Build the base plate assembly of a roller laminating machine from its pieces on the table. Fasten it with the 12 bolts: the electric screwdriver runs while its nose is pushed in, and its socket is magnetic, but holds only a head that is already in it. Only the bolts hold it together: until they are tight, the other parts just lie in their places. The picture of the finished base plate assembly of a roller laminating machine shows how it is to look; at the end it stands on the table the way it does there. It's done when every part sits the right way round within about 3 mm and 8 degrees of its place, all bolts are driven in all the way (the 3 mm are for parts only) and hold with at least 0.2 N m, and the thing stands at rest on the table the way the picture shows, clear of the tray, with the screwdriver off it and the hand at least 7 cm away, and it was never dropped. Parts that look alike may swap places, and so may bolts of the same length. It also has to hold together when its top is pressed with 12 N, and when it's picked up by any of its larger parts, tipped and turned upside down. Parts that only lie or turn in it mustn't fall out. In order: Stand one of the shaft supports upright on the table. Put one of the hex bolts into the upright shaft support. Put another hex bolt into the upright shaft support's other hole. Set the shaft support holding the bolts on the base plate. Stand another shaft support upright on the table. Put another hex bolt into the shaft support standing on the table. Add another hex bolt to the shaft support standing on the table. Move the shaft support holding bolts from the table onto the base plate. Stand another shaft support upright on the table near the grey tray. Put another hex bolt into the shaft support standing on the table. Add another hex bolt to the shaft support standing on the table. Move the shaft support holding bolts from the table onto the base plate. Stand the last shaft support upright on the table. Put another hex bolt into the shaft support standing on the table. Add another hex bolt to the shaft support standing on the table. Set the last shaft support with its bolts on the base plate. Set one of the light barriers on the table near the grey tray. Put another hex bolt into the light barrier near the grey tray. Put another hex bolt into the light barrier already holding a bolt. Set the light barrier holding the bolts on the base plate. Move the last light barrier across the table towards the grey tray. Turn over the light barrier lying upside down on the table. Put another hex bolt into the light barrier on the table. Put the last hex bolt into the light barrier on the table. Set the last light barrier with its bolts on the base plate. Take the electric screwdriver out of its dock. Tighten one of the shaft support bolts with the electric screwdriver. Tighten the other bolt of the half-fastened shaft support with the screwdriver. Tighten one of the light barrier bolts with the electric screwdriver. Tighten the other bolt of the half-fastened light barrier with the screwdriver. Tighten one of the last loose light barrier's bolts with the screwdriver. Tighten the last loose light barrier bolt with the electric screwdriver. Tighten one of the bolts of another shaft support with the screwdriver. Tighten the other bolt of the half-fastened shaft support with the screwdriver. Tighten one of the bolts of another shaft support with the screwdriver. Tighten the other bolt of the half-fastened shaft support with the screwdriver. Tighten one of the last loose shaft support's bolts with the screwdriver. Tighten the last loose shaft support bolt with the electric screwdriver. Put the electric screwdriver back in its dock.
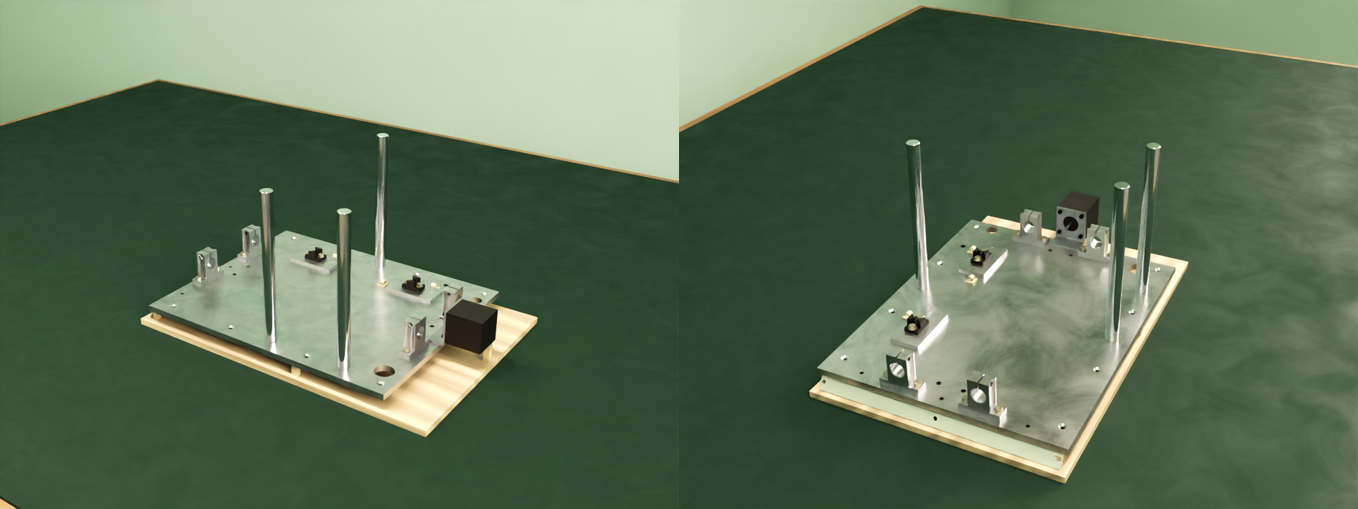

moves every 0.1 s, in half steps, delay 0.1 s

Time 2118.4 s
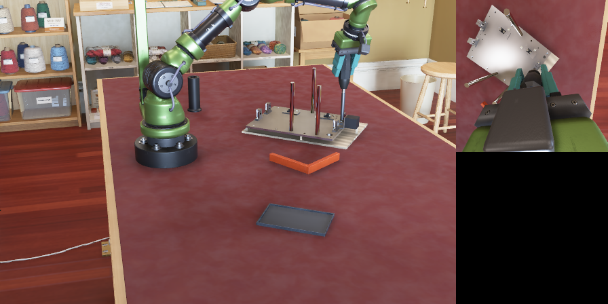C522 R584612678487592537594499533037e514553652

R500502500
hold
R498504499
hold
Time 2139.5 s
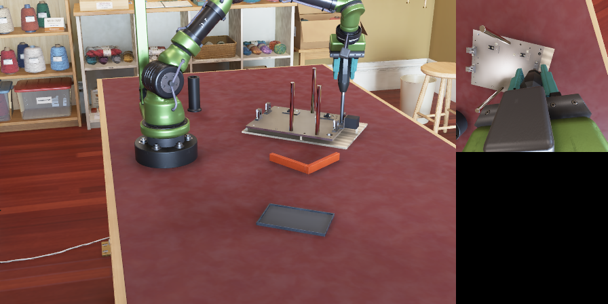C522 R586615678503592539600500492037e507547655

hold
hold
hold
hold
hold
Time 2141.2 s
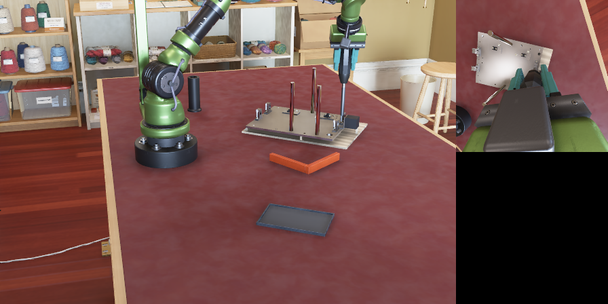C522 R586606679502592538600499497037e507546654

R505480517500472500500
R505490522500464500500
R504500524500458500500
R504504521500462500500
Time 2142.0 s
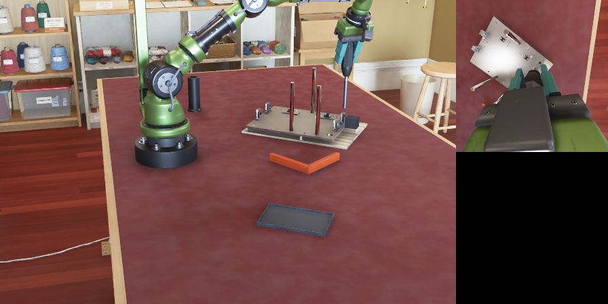C522 R587605685486592536593500536037e518558652

R500500503500500500500
R500498500
hold
hold
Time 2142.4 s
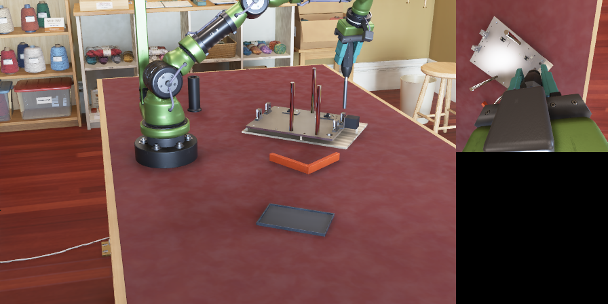C522 R587605685487592536593500536037e518558652

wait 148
R500500500
R501502498
R501506496
R502512494
R501518496
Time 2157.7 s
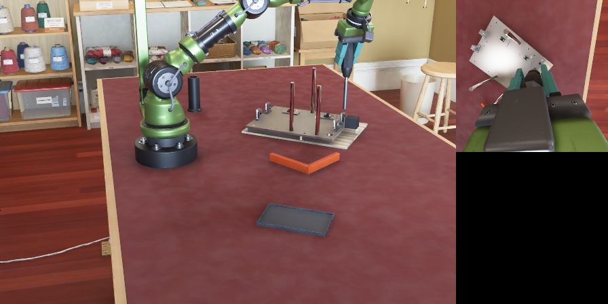C522 R587606685487592536593500536037e518558652

R500520497
R501518498
R501512498
R500508497
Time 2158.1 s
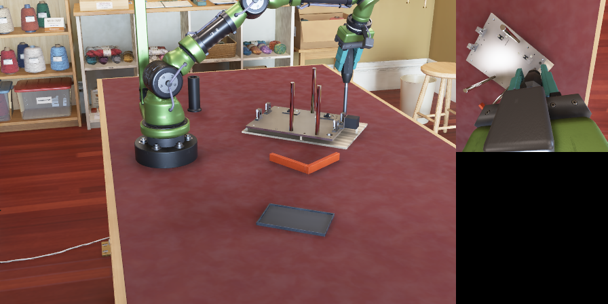C522 R588611684487592536593500536037e518558653

R500504497
R501502498
R500502500
hold
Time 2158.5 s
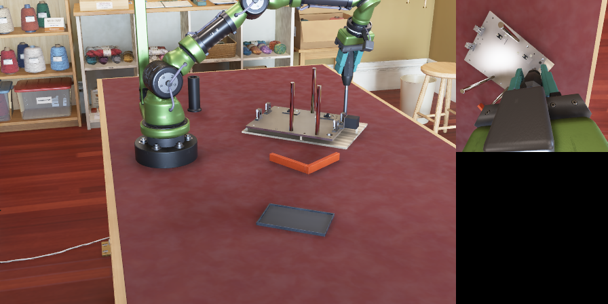C522 R588612684487592536593500536037e518558653

hold
R500500500
hold
hold
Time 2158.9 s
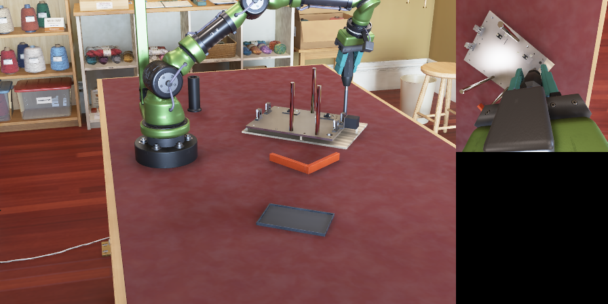C522 R587612684487592536593500536037e518558653

hold
R502500501
hold
R500500500
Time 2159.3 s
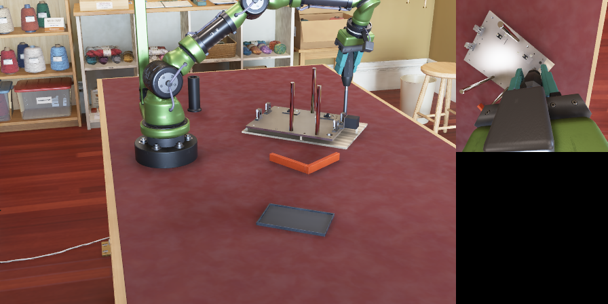C522 R588612684487592536593500536037e518558653

R498500499
hold
R498502499
hold
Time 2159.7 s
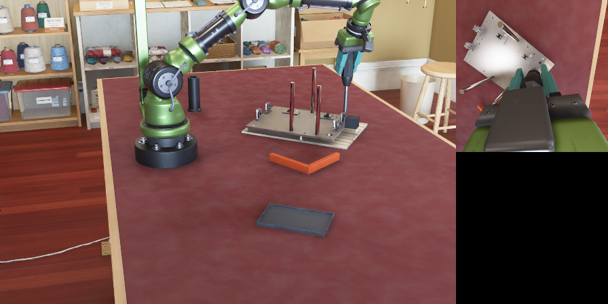C522 R587612684487592536593499536037e518558653

hold
hold
hold
hold
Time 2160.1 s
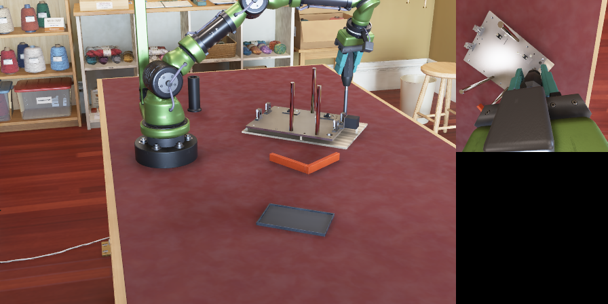C522 R587612684487592536593499536037e518558653

hold
R500504500
hold
hold
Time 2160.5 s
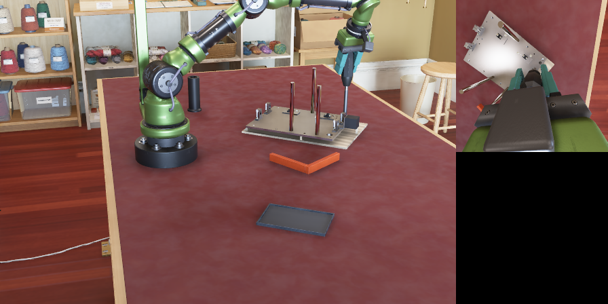C522 R587612684487592536593499536037e518558653

hold
hold
hold
hold
hold
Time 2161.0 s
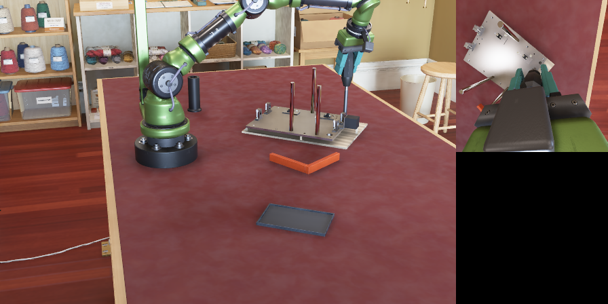C522 R587612684487592536593499536037e518558653

hold
hold
hold
hold
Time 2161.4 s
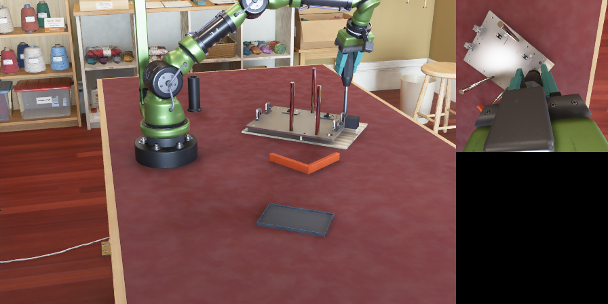C522 R587612684487592536593499536037e518558653

hold
hold
hold
hold
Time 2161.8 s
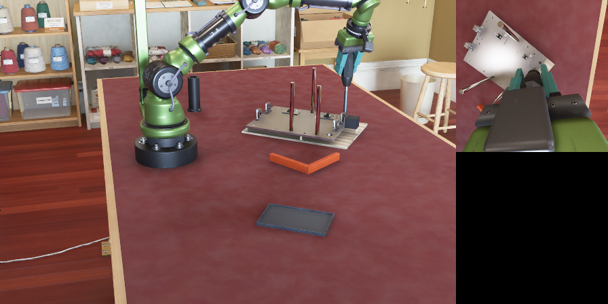C522 R587612684487592536593499536037e518558653

hold
hold
hold
hold
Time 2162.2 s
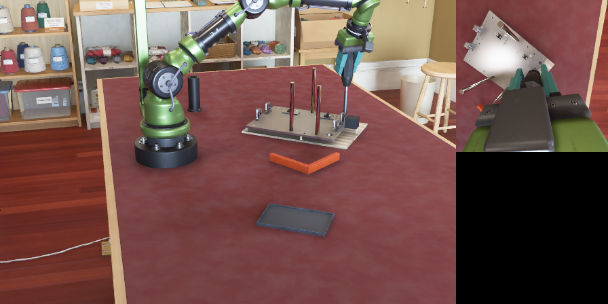C522 R587612684487592536593499536037e518558653

hold
hold
hold
hold
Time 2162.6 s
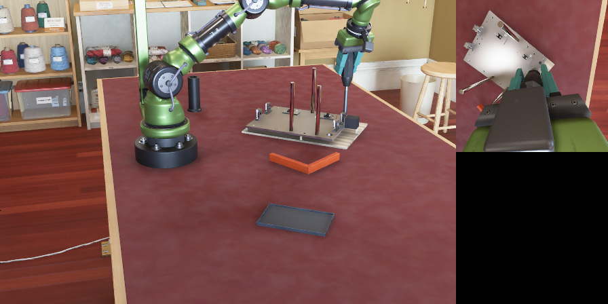C522 R587612684487592536593499536037e518558653

hold
hold
hold
hold
hold
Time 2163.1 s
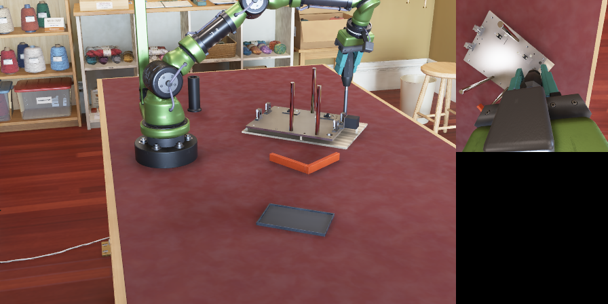C522 R587612684487592536593499536037e518558653

hold
hold
hold
hold
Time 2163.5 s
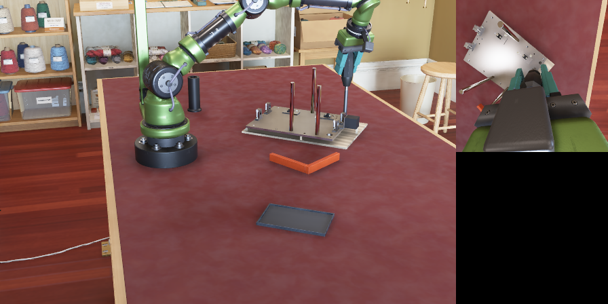C522 R587612684487592536593499536037e518558653

hold
hold
hold
hold
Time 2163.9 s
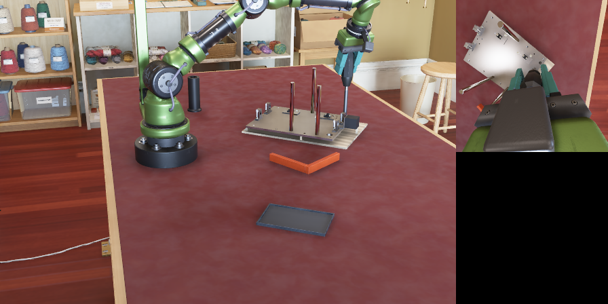C522 R587612684487592536593499536037e518558653

hold
hold
hold
hold
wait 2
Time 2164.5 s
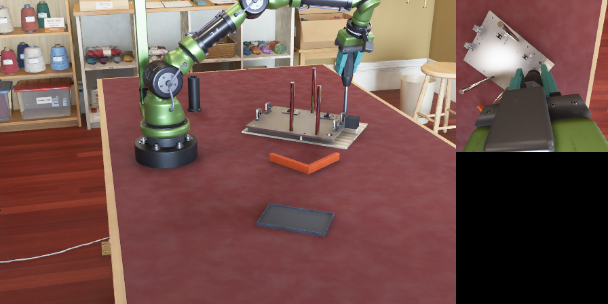C522 R587612684487592536593499536037e518558653

hold
hold
hold
hold
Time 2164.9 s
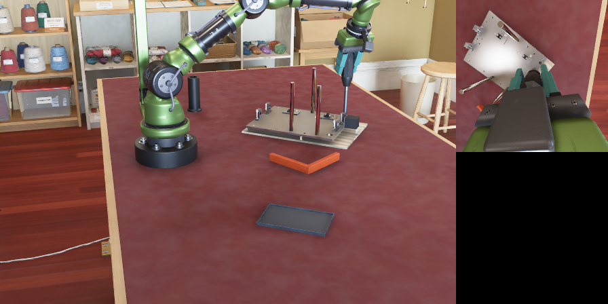C522 R587612684487592536593499536037e518558653

hold
hold
hold
hold
hold
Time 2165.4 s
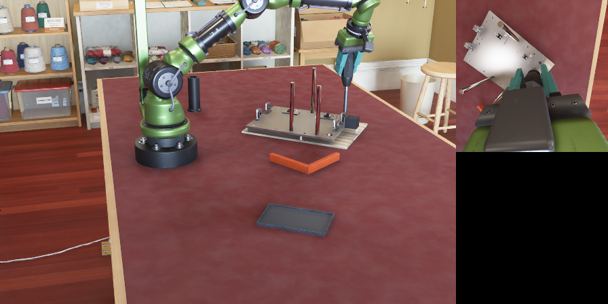C522 R587612684487592536593499536037e518558653

hold
hold
hold
hold
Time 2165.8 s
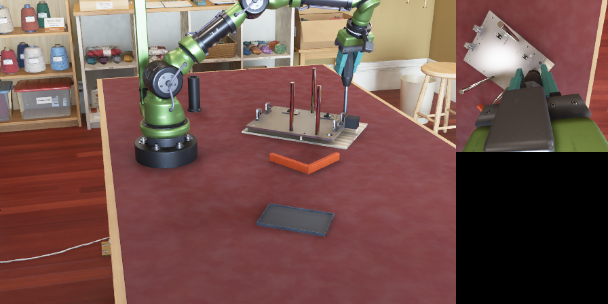C522 R587612684487592536593499536037e518558653

hold
hold
hold
hold
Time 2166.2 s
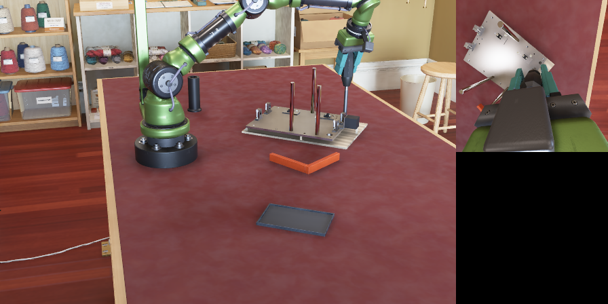C522 R587612684487592536593499536037e518558653

hold
hold
hold
hold
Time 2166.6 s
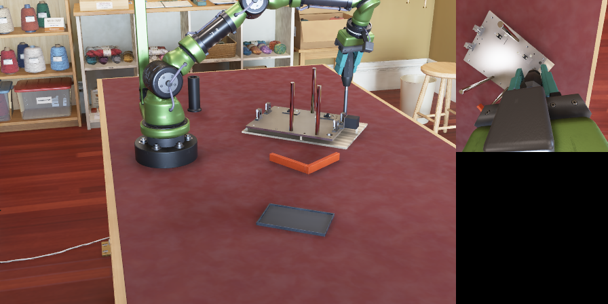C522 R587612684487592536593499536037e518558653

hold
hold
hold
hold
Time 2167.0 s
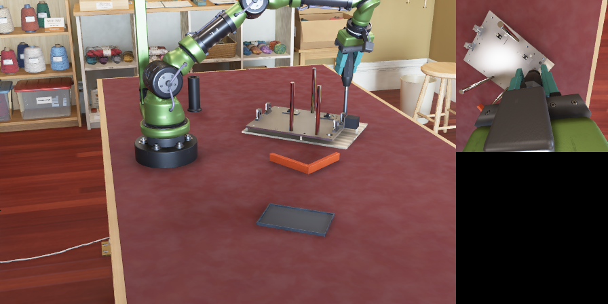C522 R587612684487592536593499536037e518558653

hold
hold
hold
hold
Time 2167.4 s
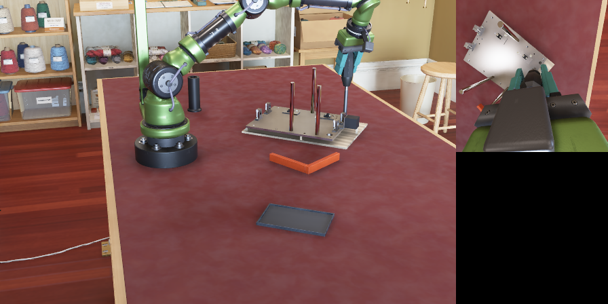C522 R587612684487592536593499536037e518558653

hold
hold
hold
hold
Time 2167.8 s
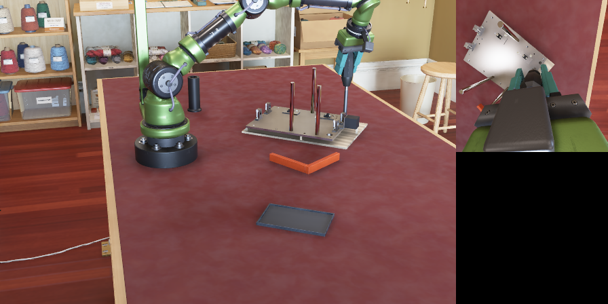C522 R587612684487592536593499536037e518558653

hold
hold
hold
hold
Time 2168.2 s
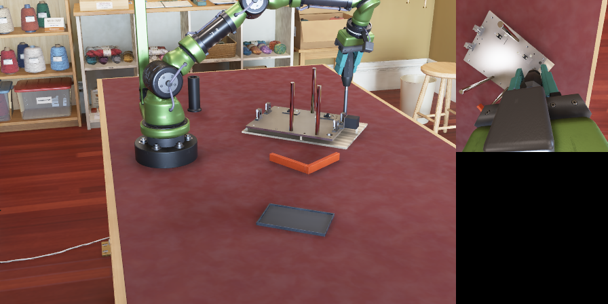C522 R587612684487592536593499536037e518558653

R497504500
R497506500
R500506500
R500508500
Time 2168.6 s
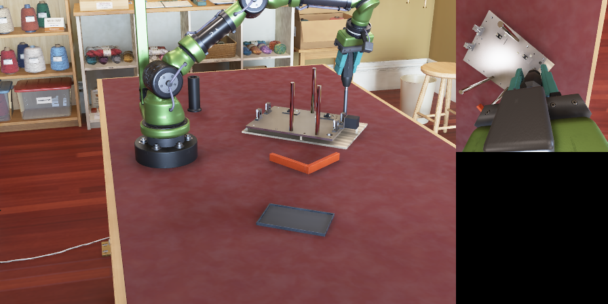C522 R587612684487592536593499536037e518558653

hold
hold
R500508500
hold
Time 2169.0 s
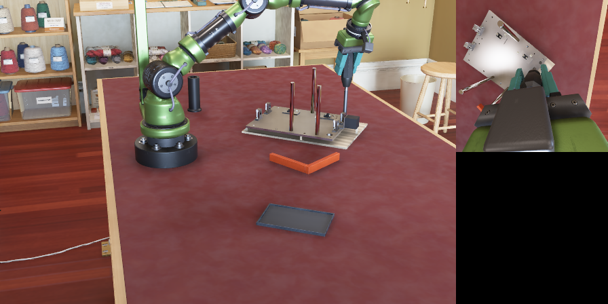C522 R587613684486592536593500536037e518558653

hold
hold
hold
R500506500
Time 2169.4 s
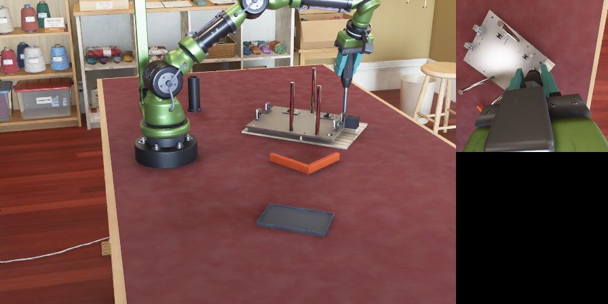C522 R587613684486592536593500536037e518558653

hold
R500506500
R500508500
hold
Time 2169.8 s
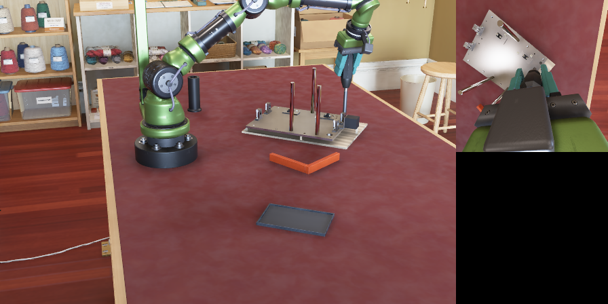C522 R587613684487592536593499536037e518558654

hold
R502508501
hold
hold
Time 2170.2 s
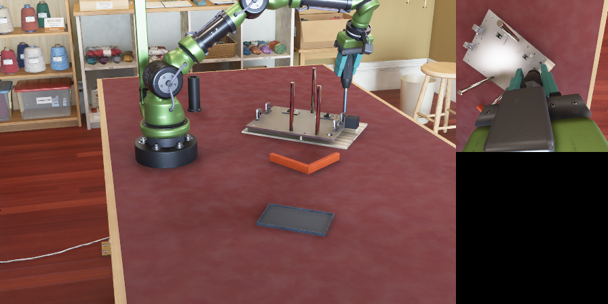C522 R587614684486592536593500536037e518558654

R500508500
hold
R500508500
hold
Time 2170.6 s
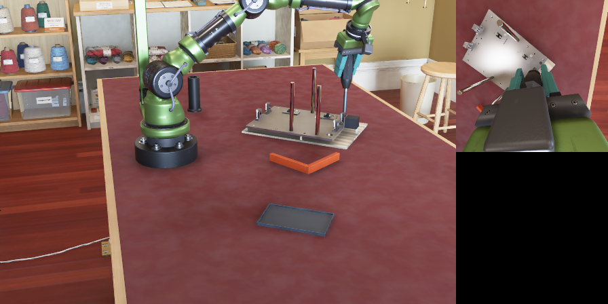C522 R587614684487592536593499536037e518558654

R501508498
hold
R502510501
hold
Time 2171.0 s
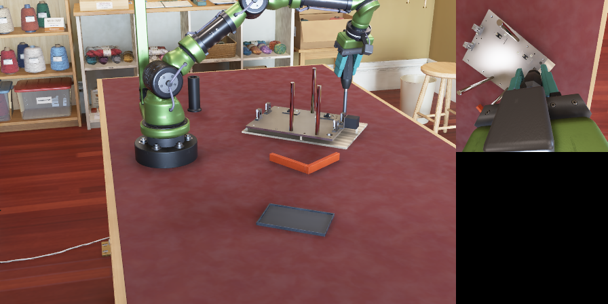C522 R587614684486592536593500536037e518558654

R500508500
hold
hold
hold
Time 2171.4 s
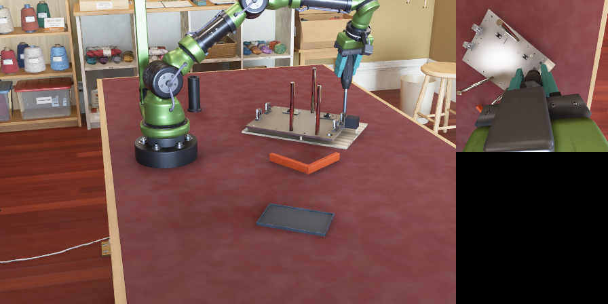C522 R587614684486592536593499536037e518558654

hold
R502508501
hold
hold
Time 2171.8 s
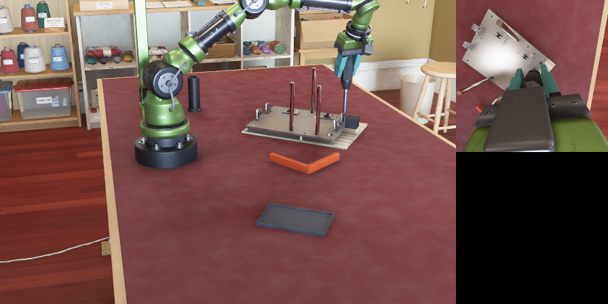C522 R587614684486592536593500536037e518558654

hold
R500508500
hold
hold
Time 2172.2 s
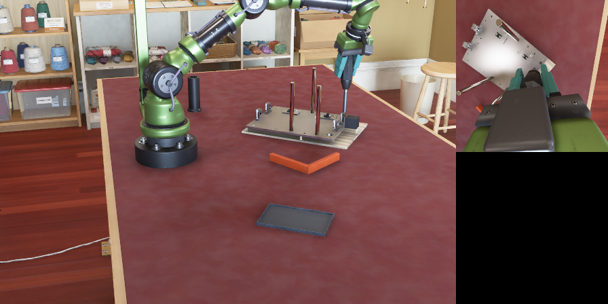C522 R587614684487592536593499536037e518558654

hold
hold
hold
R500508500
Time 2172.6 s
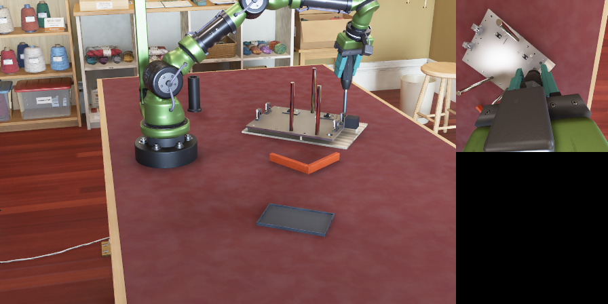C522 R587614684487592536593499536037e518558654

hold
hold
R500510500
hold
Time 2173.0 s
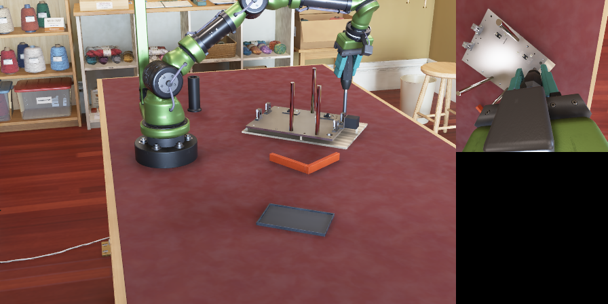C522 R587615684487592536593499536037e518558654

hold
hold
hold
hold
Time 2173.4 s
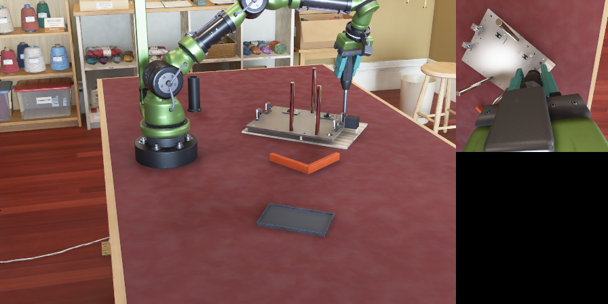C522 R587615684487592536593499536037e518558654

hold
Re501506508
hold
R502508501
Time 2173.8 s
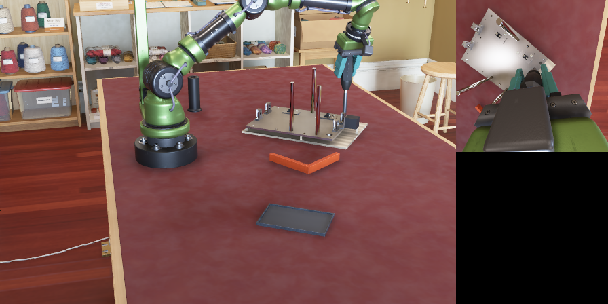C522 R587615684486592536593499537037e518558655

hold
hold
hold
R500508500
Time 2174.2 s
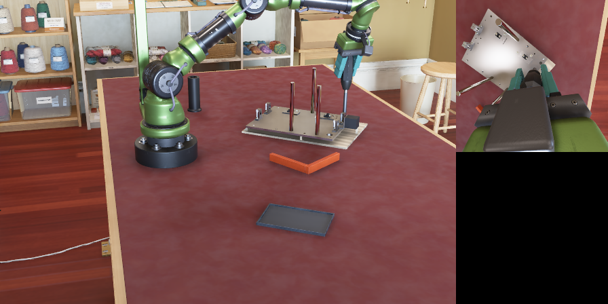C522 R587615684486592536593500536037e518558655

hold
hold
hold
hold
